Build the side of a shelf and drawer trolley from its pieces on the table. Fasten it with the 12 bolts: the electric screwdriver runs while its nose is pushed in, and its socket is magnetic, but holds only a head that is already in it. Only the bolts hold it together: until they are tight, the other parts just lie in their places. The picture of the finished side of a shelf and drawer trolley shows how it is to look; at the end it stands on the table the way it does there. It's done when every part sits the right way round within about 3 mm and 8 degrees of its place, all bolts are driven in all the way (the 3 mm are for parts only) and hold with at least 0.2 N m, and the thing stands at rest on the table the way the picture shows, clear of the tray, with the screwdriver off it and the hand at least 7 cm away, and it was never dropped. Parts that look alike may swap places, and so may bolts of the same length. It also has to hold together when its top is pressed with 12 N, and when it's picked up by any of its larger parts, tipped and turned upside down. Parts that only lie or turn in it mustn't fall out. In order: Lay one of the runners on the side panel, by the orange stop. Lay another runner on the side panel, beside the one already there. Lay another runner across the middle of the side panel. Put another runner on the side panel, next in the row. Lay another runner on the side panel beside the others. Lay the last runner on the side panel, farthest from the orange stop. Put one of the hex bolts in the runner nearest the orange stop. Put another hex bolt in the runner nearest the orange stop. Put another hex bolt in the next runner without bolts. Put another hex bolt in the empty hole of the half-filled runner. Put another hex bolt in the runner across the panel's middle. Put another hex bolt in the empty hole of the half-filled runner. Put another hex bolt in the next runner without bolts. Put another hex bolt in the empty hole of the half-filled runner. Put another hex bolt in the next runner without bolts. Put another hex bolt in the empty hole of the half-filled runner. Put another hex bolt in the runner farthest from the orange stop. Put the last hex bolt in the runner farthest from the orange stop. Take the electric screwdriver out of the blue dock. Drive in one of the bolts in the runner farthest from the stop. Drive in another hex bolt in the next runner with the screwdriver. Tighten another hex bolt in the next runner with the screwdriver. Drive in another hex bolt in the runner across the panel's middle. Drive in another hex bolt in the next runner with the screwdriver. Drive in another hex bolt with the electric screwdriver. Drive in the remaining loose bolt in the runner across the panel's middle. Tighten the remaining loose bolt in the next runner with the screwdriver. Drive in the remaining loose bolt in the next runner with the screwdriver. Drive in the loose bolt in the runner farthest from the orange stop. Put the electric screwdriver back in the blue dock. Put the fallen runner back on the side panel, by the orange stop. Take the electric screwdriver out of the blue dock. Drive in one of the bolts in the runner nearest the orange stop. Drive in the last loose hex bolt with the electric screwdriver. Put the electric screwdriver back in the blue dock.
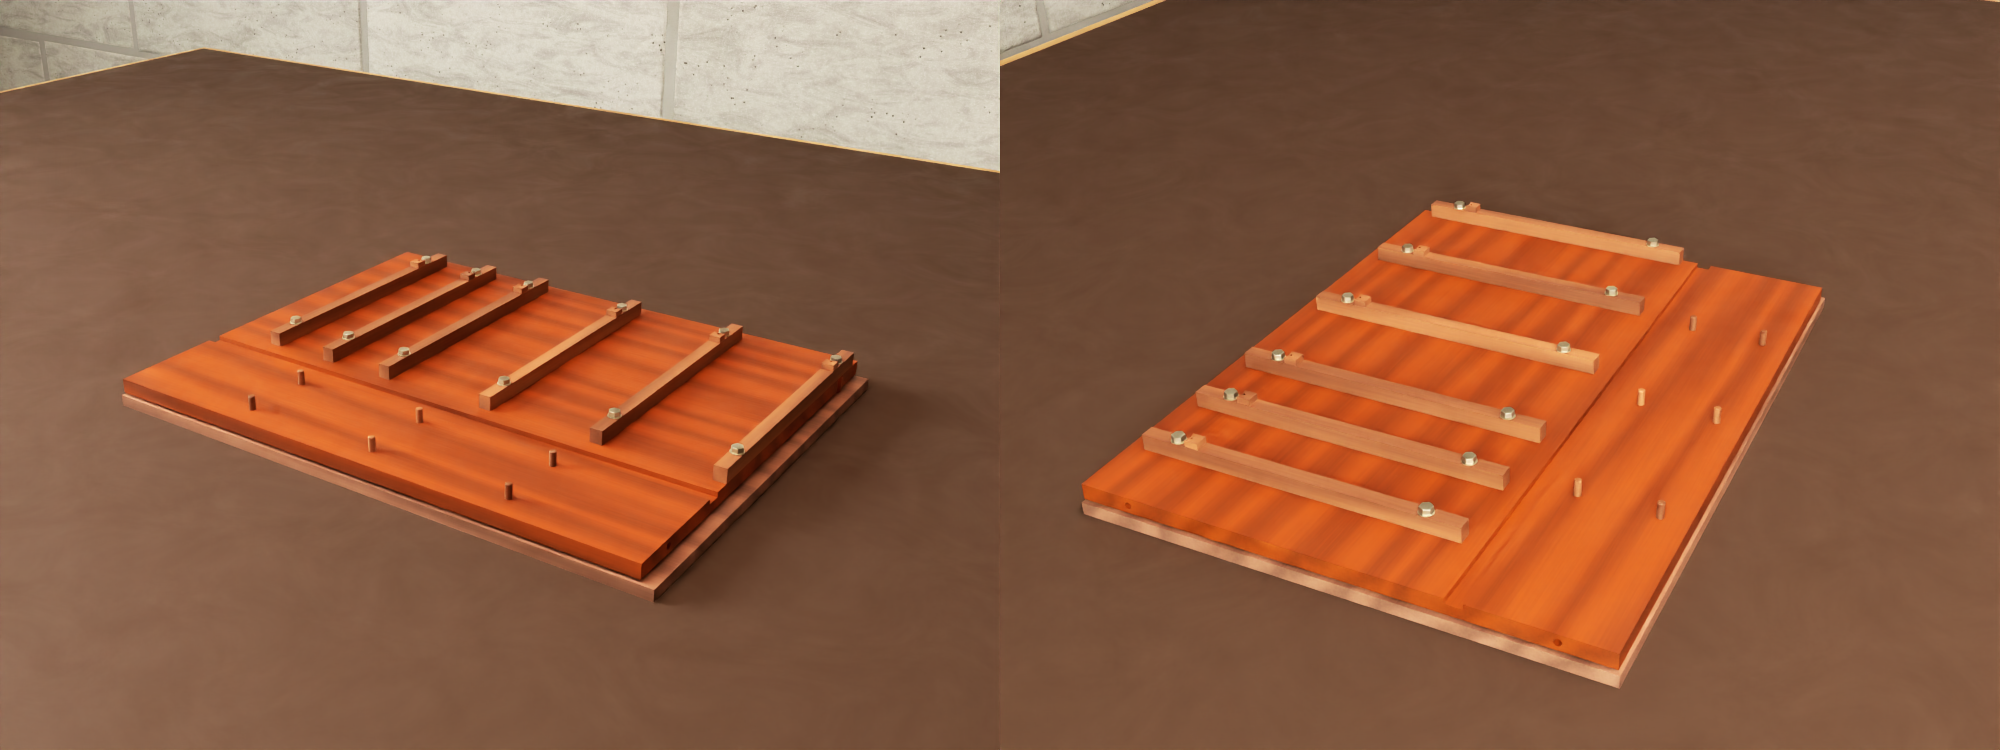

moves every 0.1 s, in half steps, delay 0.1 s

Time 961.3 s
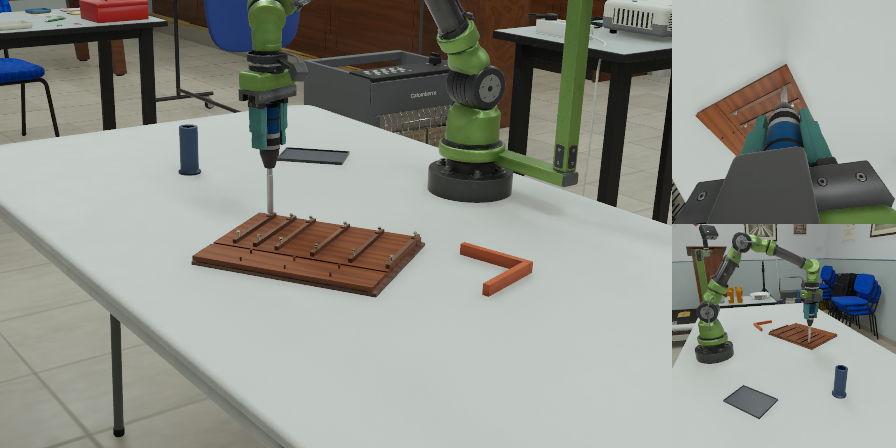C519 R473613668501600500564500577038e536530706

hold
hold
hold
hold
hold
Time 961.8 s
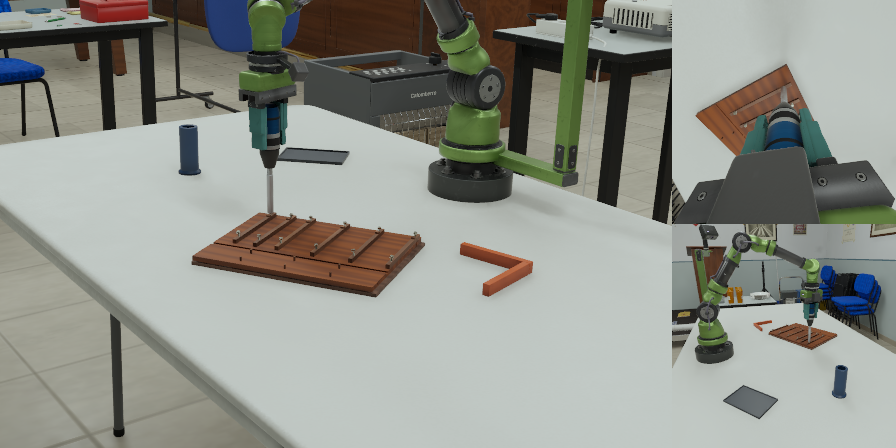C519 R473613668501600500564500577038e536530706

hold
hold
hold
hold
hold
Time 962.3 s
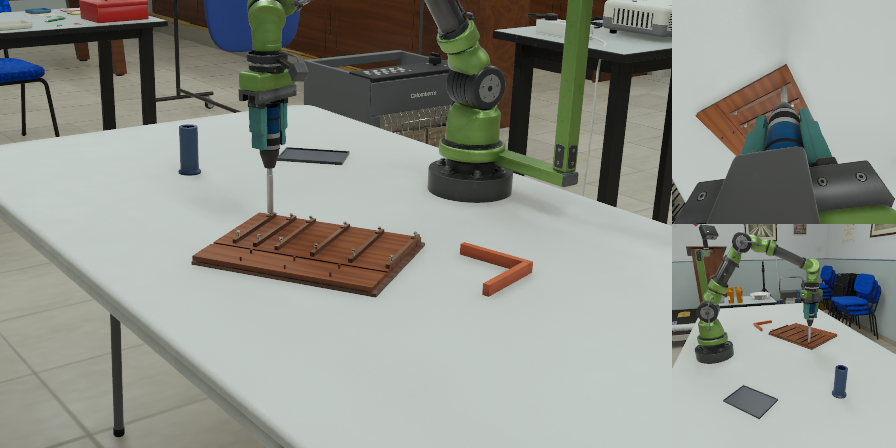C519 R473613668501600500564500577038e536530706

hold
hold
hold
hold
hold
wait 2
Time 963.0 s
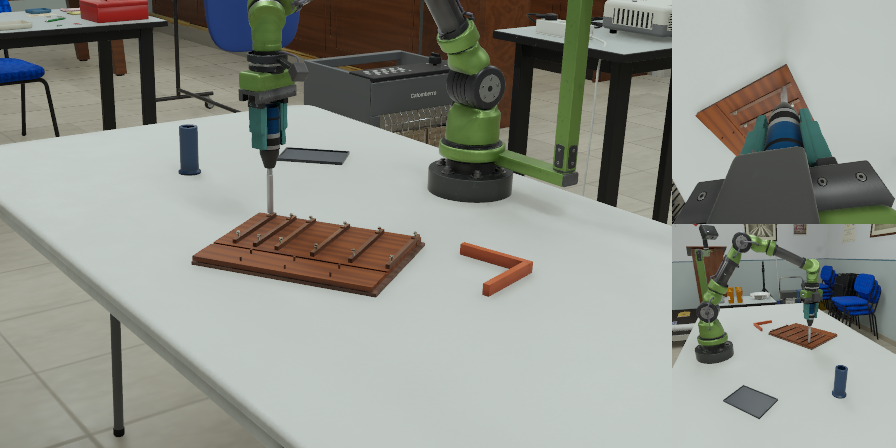C519 R473613668501600500564500577038e536530706

hold
hold
hold
R500500500
R500506500
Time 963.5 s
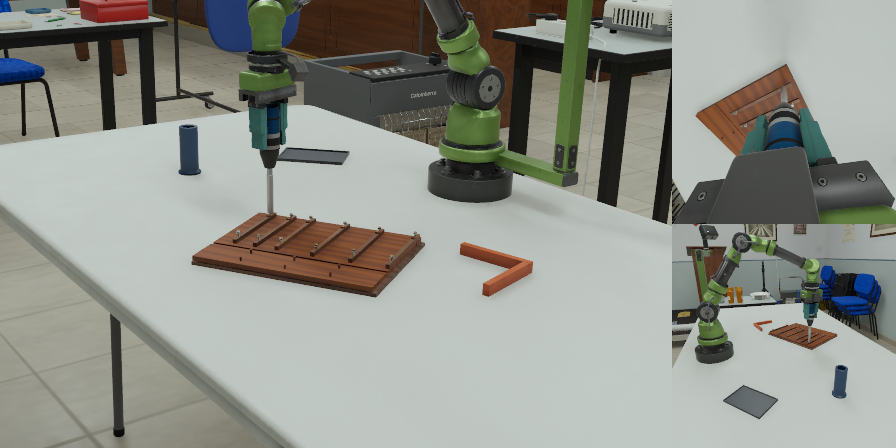C519 R473613668501600500564500577038e536530706

R500510500
R500510500
R500508500
R498508499
hold
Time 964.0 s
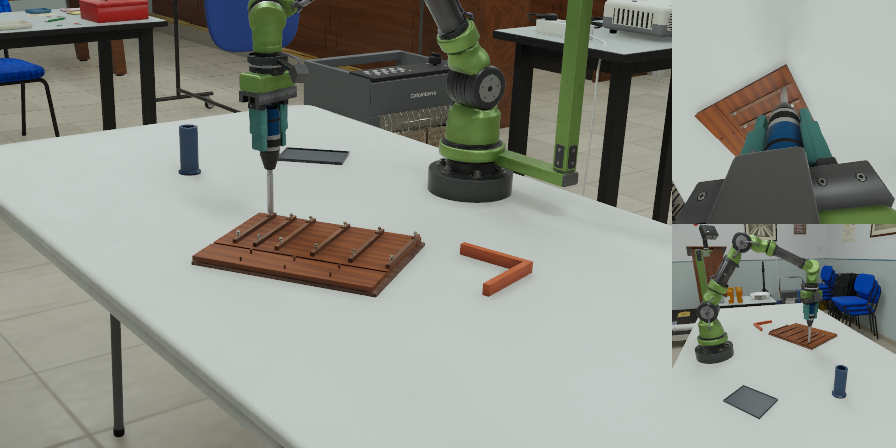C519 R473614669501600500564500577038e536530706

hold
hold
R500508500
hold
R500508500
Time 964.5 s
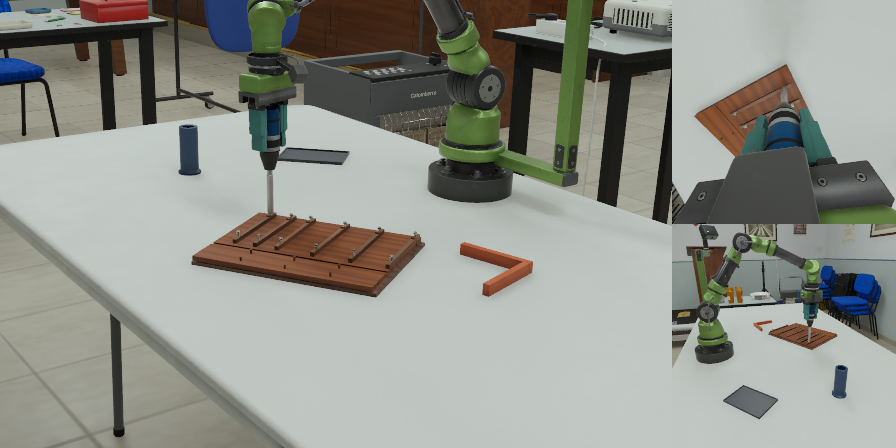C519 R473614668501600500564500577038e536530706

hold
R501508498
hold
R500508500
hold
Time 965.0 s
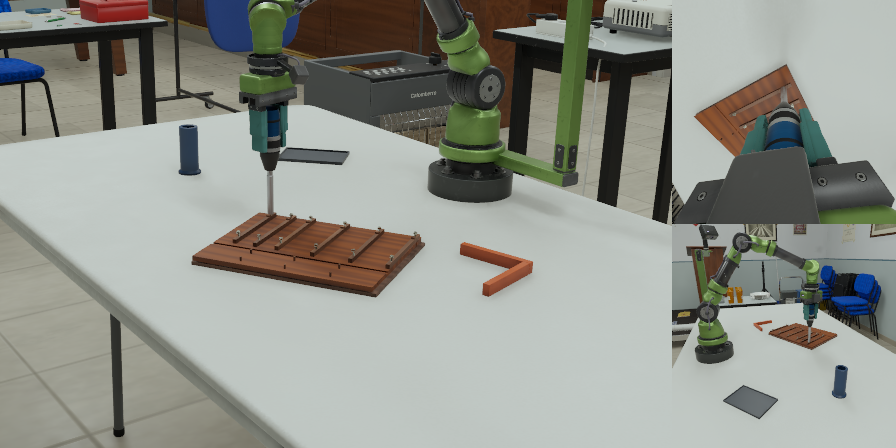C519 R473614668501600500564500577038e536530706

hold
hold
hold
hold
hold
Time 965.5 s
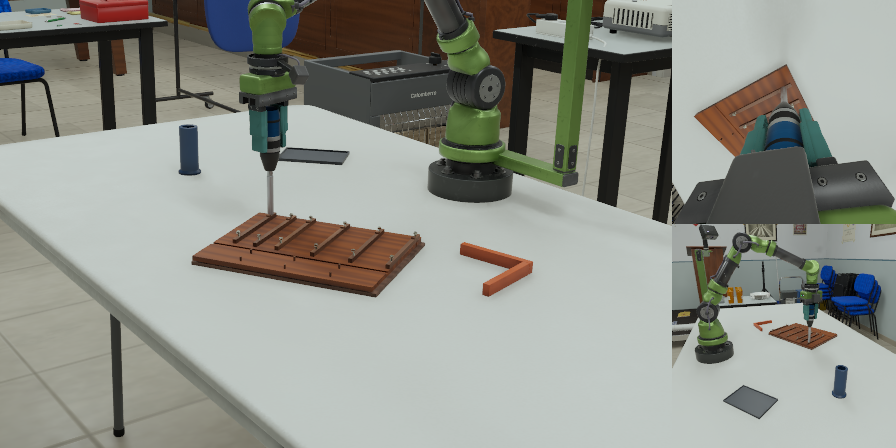C519 R473614668501600500564500577038e536530706

hold
R500508500
hold
R499508502
hold
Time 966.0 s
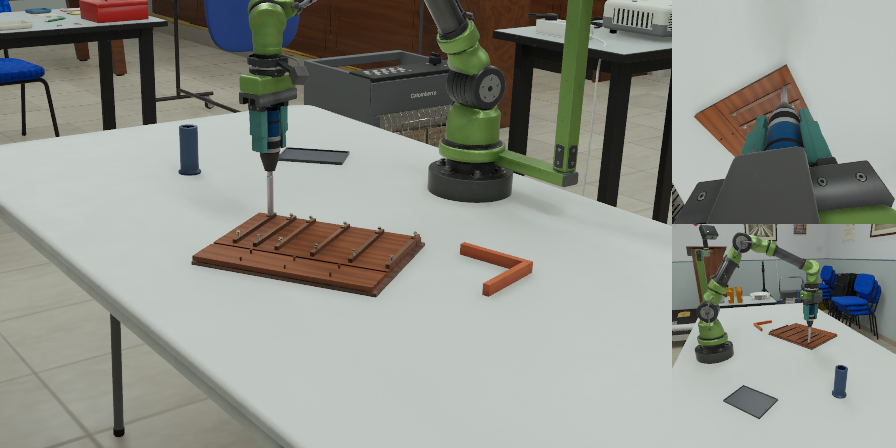C519 R473614668501600500564500577038e536530706

hold
R500508500
hold
hold
hold
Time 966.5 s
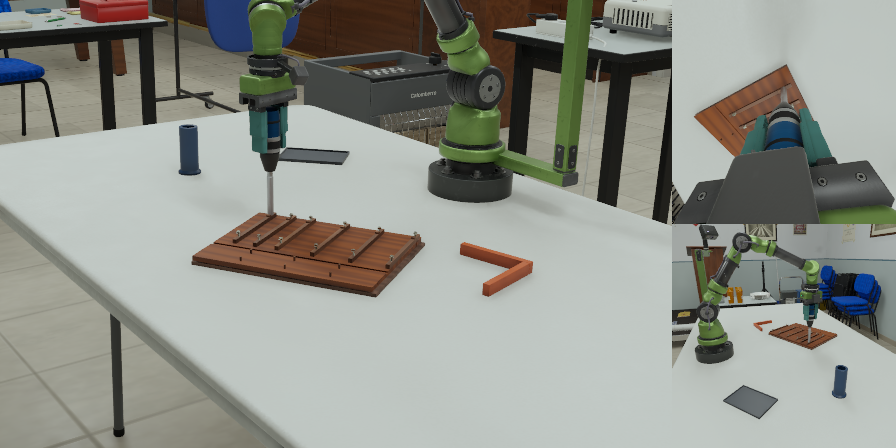C519 R473614669501600499564500577038e536530706

hold
hold
hold
hold
hold
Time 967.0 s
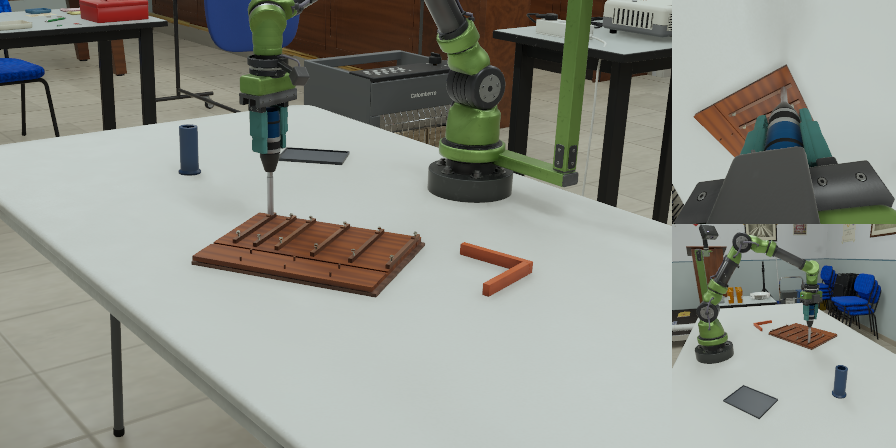C519 R473615669501600499563500577038e536530706

hold
hold
hold
hold
hold
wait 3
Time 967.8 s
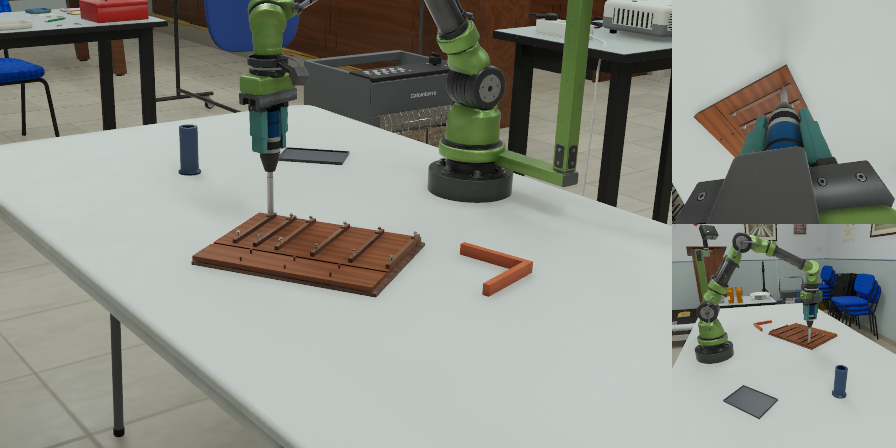C519 R473615669501600499564500577038e536530706

hold
hold
hold
hold
hold
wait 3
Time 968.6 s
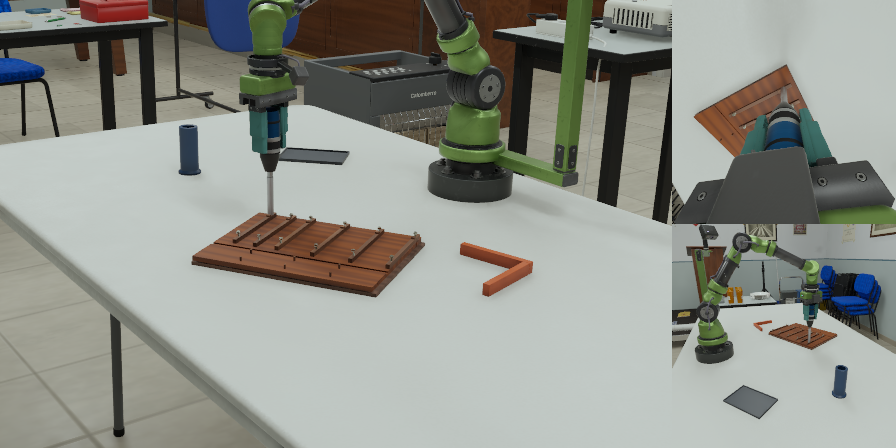C519 R473615669501600499564500577038e536530706

hold
hold
hold
R498504499500494500500
R498502499500490500500
R498502499
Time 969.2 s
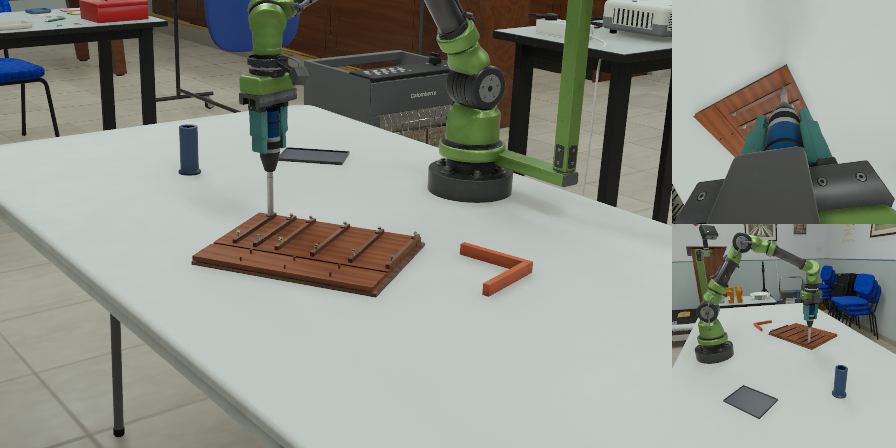C519 R473614668501600500562500578038e535530706

R500500500499498502500
R499498502
R499498502
R499496502
R500494500
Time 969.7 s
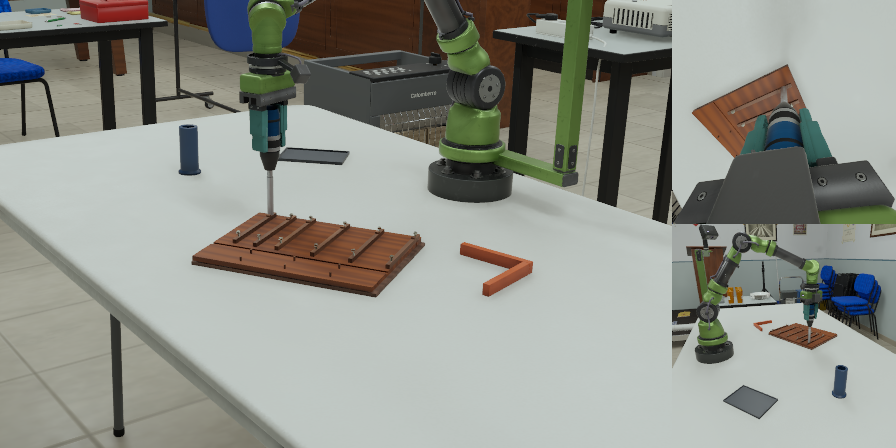C519 R473614669501600499561500580038e536530707

R498492499
R498490499
hold
hold
hold
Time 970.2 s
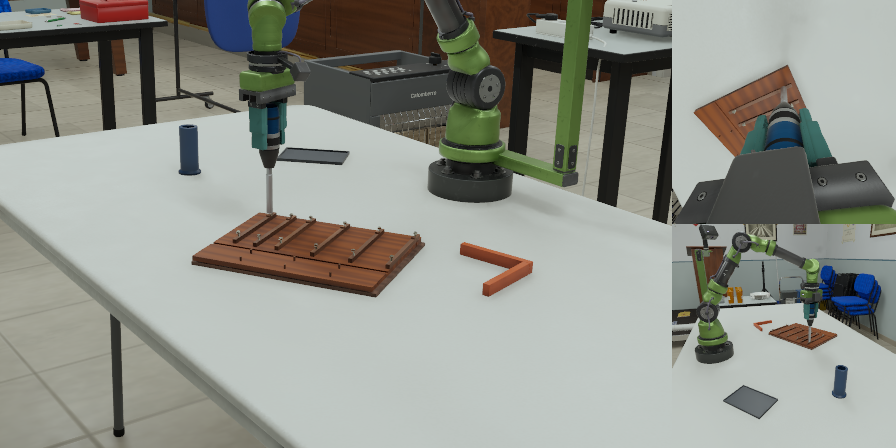C519 R473613669500600499561500580038e536530707

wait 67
R500496500
R500490500500504500500
R502482499500510500500
R514478495500506500500
R529478493500498500500
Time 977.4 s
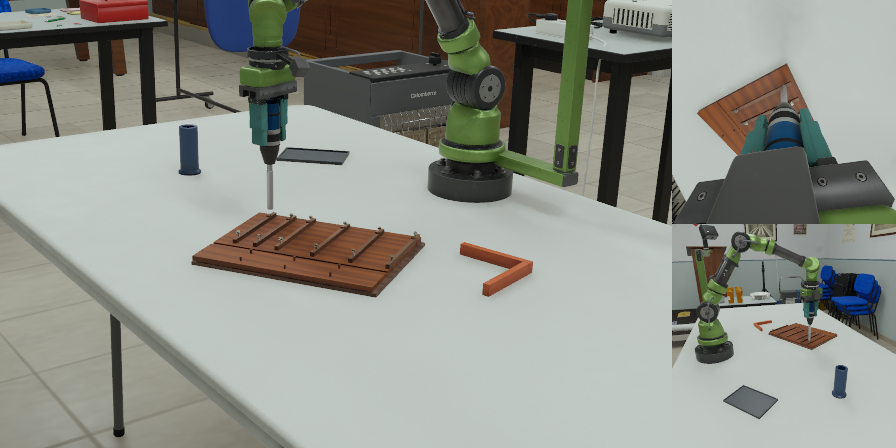C519 R473611668500600499564500577038e537530707

R534484491502494501500
R532492488502492501500
R521496491
hold
hold
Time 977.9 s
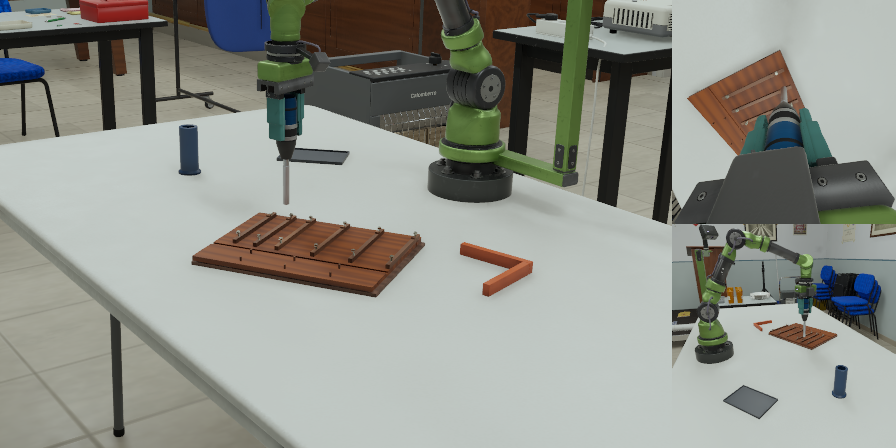C519 R480608666500600500560500580038e542527708

hold
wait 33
R503500497
R508506494
R511510491
R510510492
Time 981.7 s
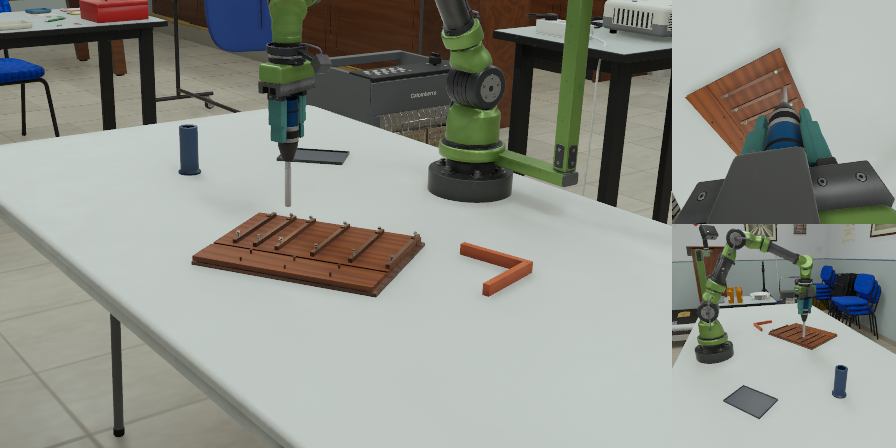C519 R481609665500600500560500580038e542527708

R507508496
R502504499
R500502500
R500502500
R502502501
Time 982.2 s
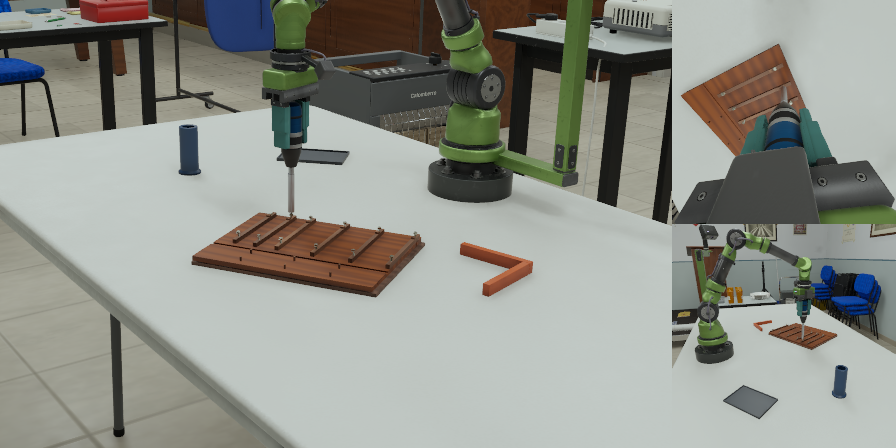C519 R482611664500600500560500580038e542527707

R502502499
hold
R500500500
hold
hold
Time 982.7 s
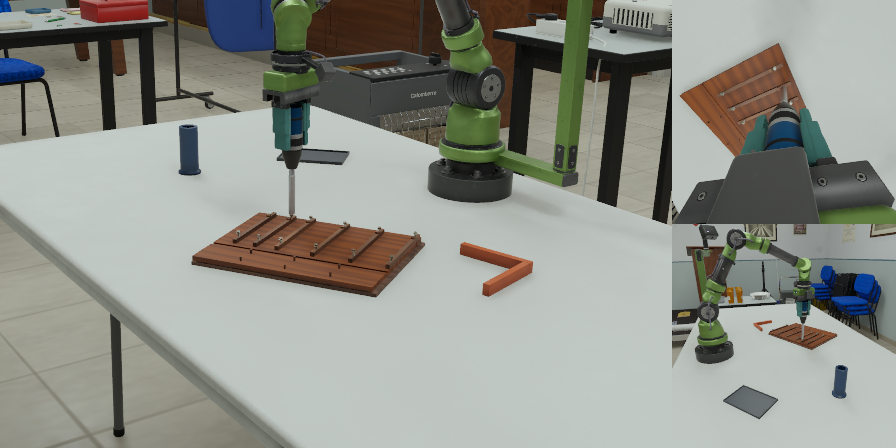C519 R483612664500600500560500580038e542527707

R499502502
R498502501
R497502503500524500500
R497502503501568498500
R499502502501598498500
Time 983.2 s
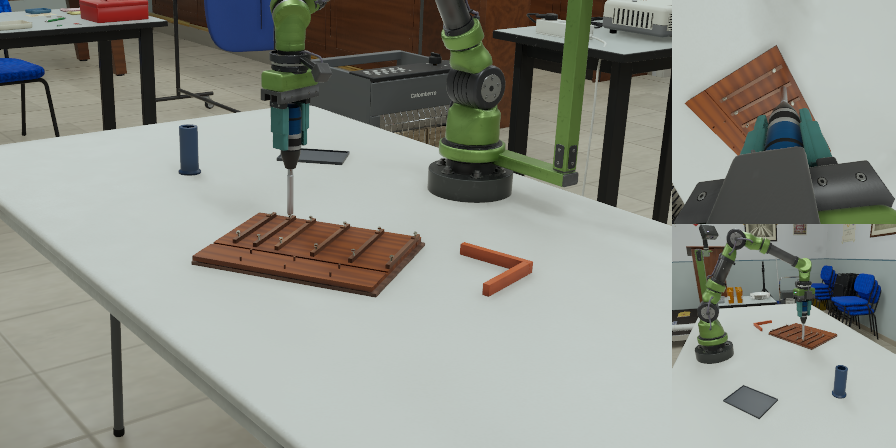C519 R482612665500600500571500570038e542527707

R500502500502608501500
R500502500502584501500
R500502500500540500500
hold
R500502500
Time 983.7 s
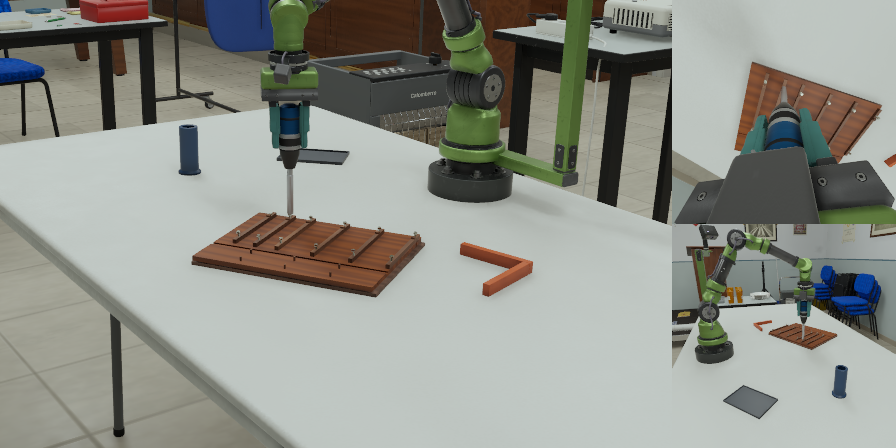C519 R482612665501600500600499510038e543527704

hold
hold
hold
hold
hold
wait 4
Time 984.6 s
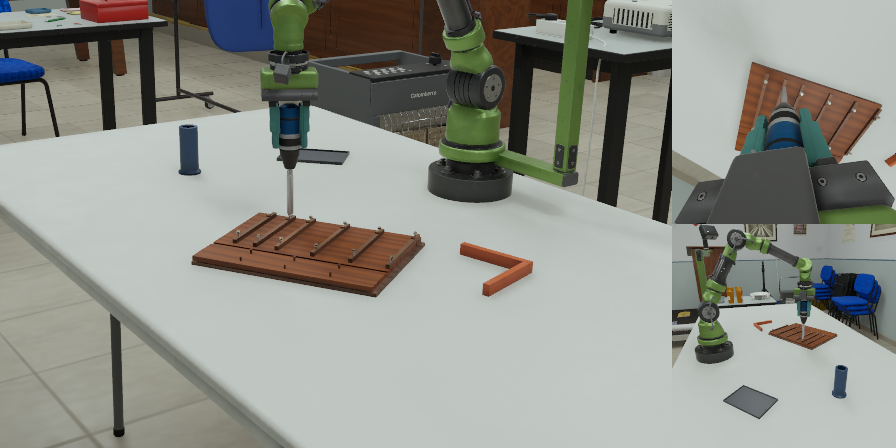C519 R482612665501600500599499510038e543527704

hold
hold
hold
hold
hold
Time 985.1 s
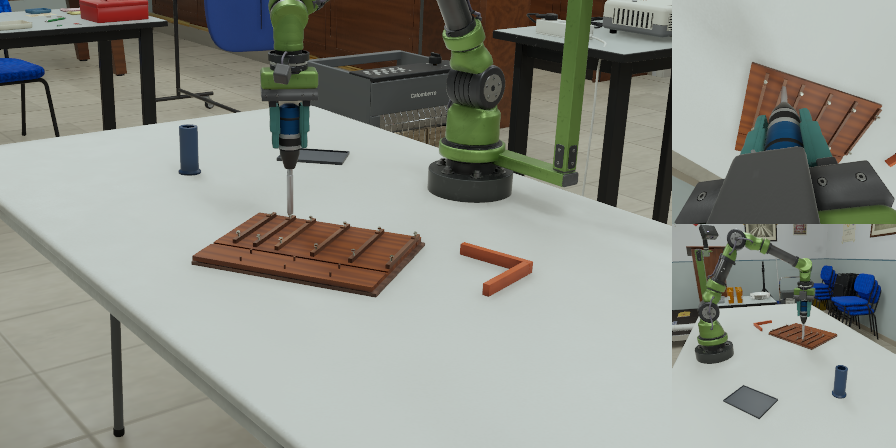C519 R482612665501600500599499510038e543527704

hold
R499500502500500500500
R500500500500476500500
R500500500500432500500
R501502498500400500500
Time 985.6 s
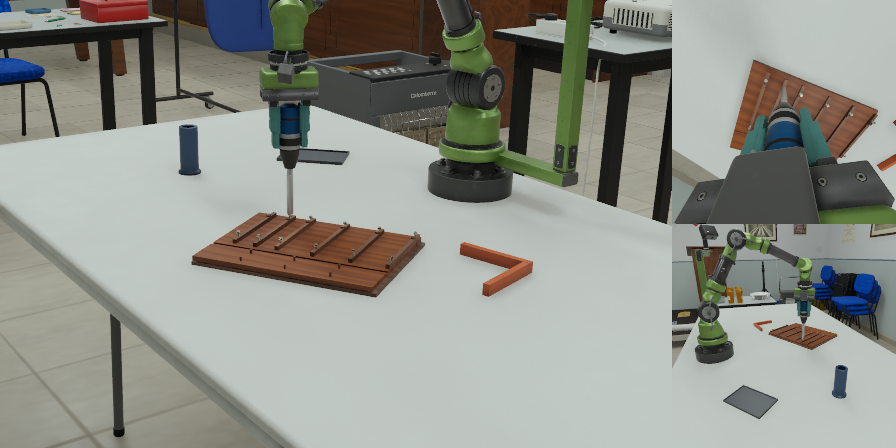C519 R482612665501600500595499533038e543527705

R500502500500392500500
R500502500500416500500
R500502500500460500500
hold
hold
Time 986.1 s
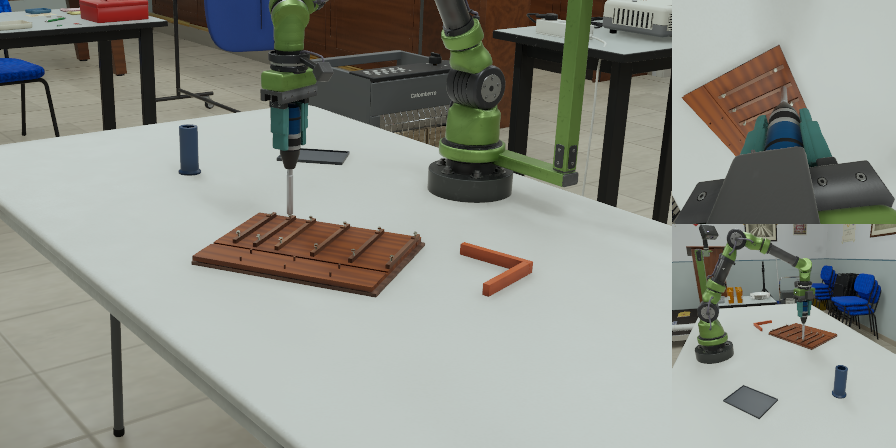C519 R482612665500600500561500580038e542527707

hold
hold
hold
hold
hold
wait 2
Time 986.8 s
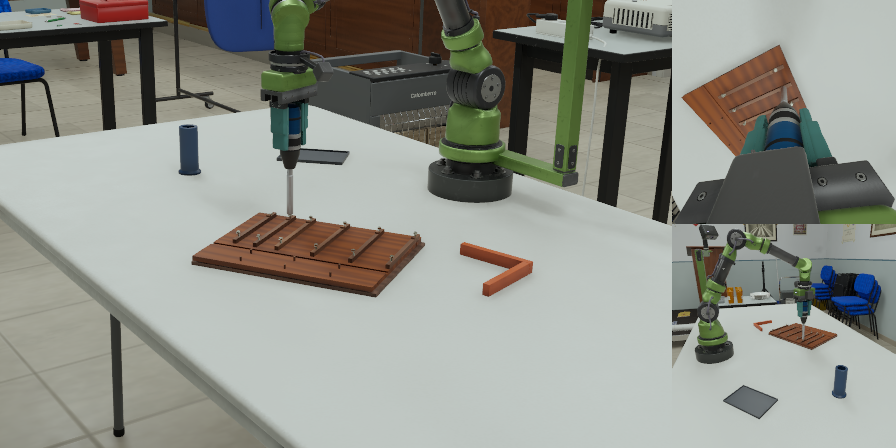C519 R482612665500600500561500579038e542527707

hold
hold
hold
hold
hold
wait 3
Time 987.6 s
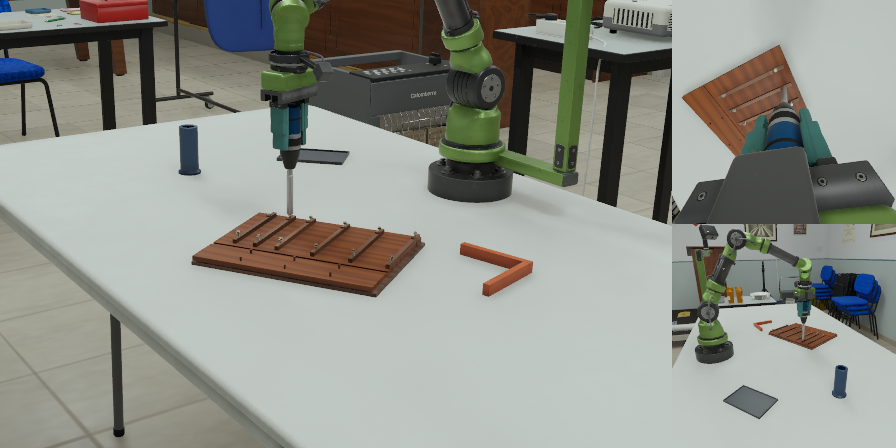C519 R482612665500600500561500579038e542527707

hold
hold
hold
hold
hold
R500498500
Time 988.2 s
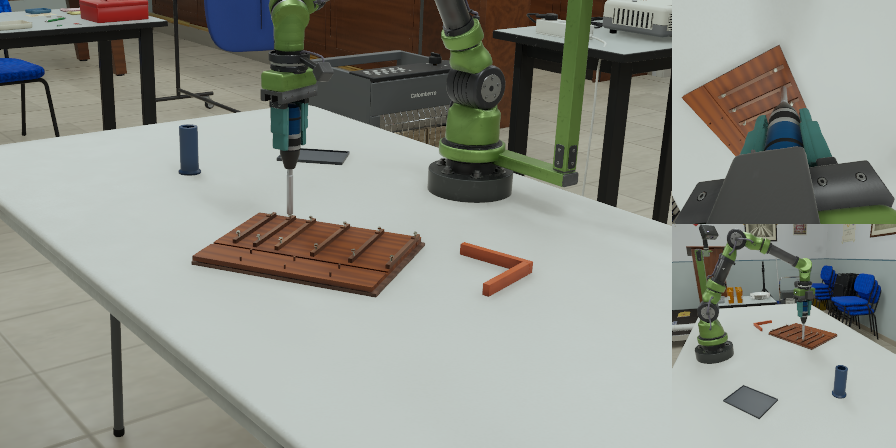C519 R482612665500600500561500579038e542527707

R500492500
R501486498
R499480498
R495482503
R487488511
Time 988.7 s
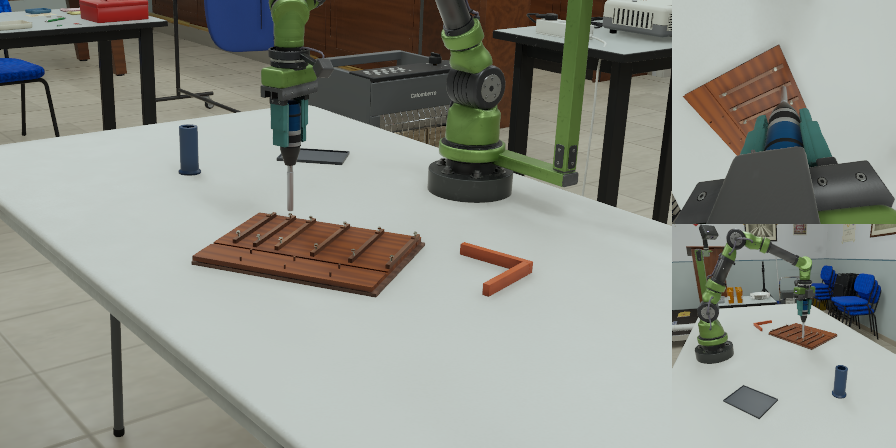C519 R482610664500600500561500579038e542527707

R487492511499500502500
R495496505
hold
hold
hold
hold
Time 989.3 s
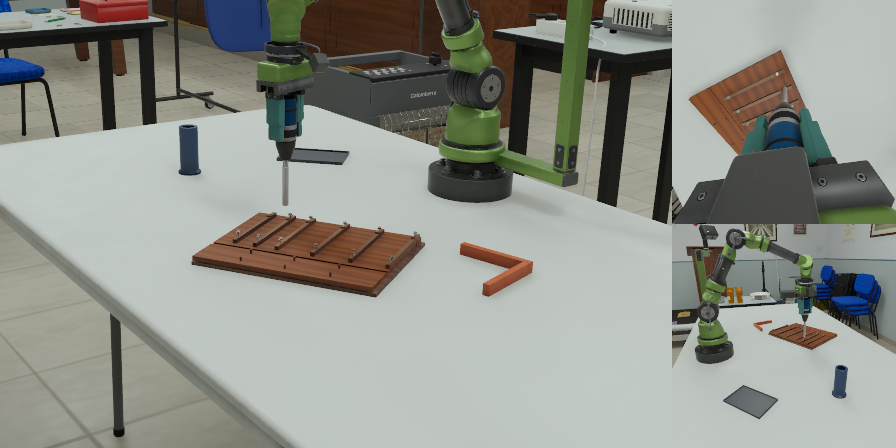C519 R480608666499600500561501579038e542527708

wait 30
R502500499
R508504494
R511508491
R509508490
R506508493
R502506499
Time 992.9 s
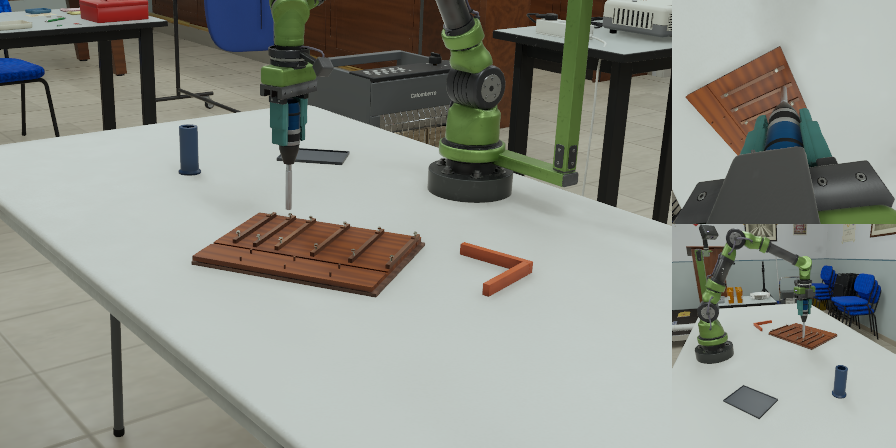C519 R482610664499600500561501579038e542527707

R502504501
hold
R500500500
R500502500
R499502502
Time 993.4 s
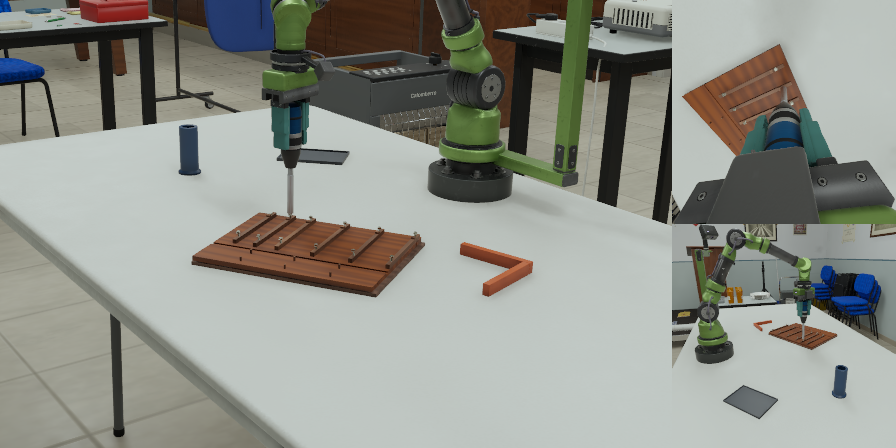C519 R482612664499600500561501579038e542527707

hold
hold
hold
R500500500
hold
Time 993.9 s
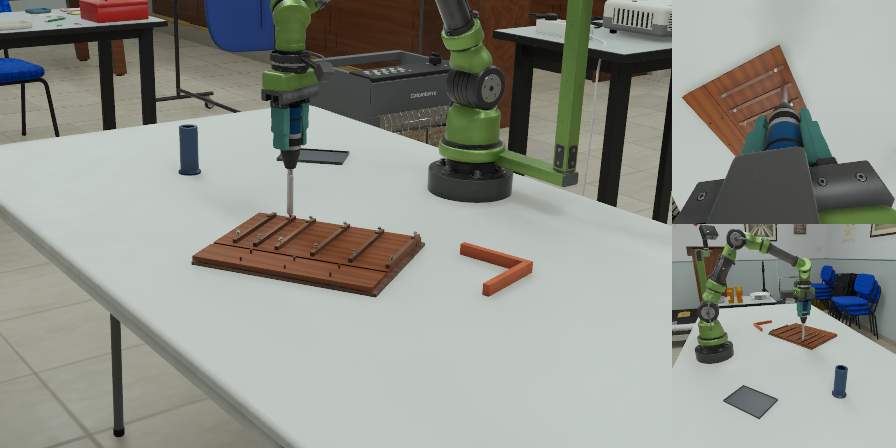C519 R482612665499600500561500579038e542527707

R499500502500520500500
R499500502500564500500
R502502501500596500500
R502502499500606500500
R502502501500588500500e503500497
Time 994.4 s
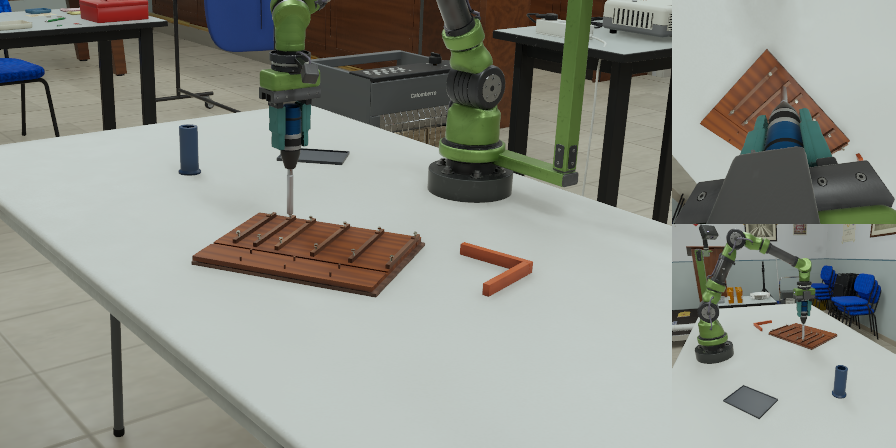C519 R482612665500600500588500548038e543527706

R502502501500546500500
hold
hold
hold
hold
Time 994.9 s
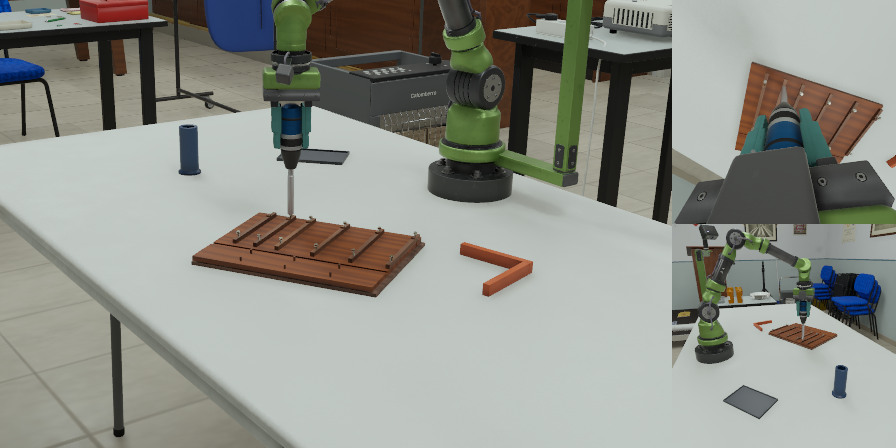C519 R483612665499600500600501510038e544527705

hold
hold
hold
hold
hold
hold
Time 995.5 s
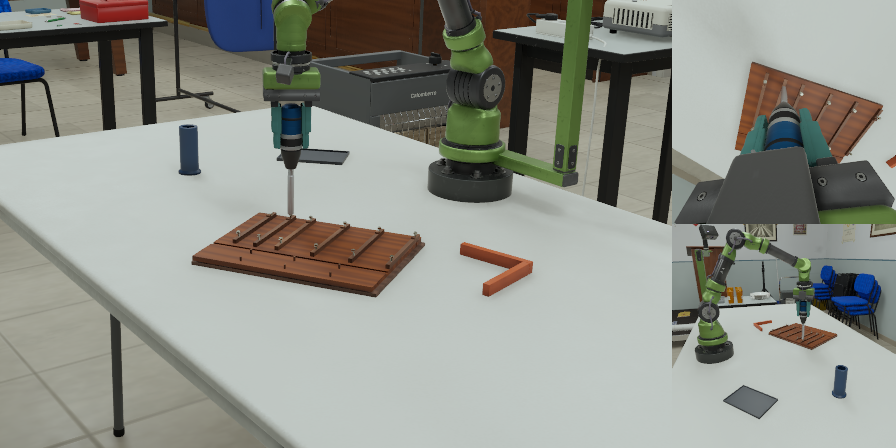C519 R483612665499600500600501510038e544527705

hold
hold
hold
hold
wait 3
R499500502
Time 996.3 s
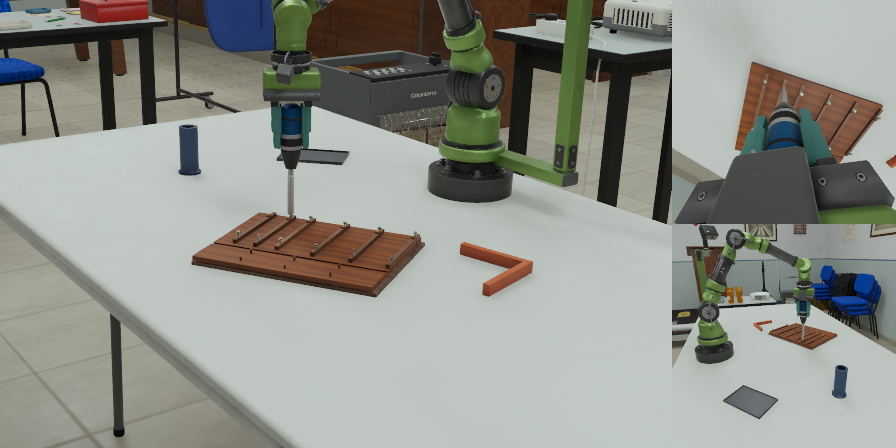C519 R483612665499600500600501510038e544527705

R499500502500468500500
R500502500500424500500
R500502500500398500500
R498502499500392500500
R498502499500422500500
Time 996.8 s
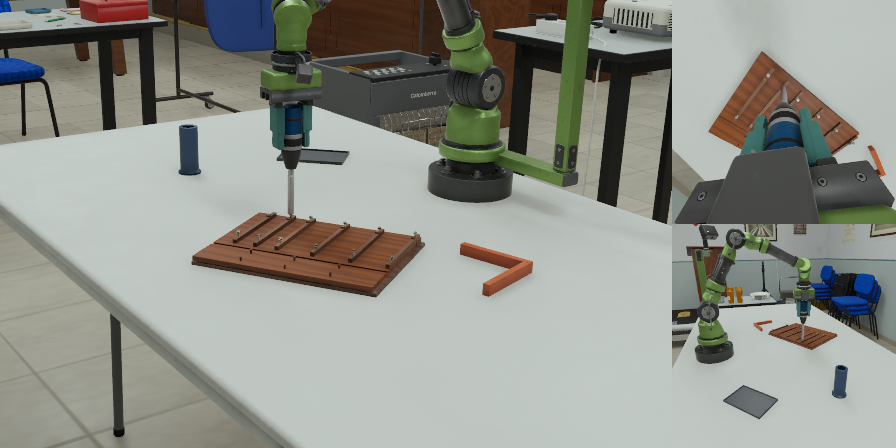C519 R482612665499600500584501554038e543527707

R500502500500468500500
hold
hold
hold
hold
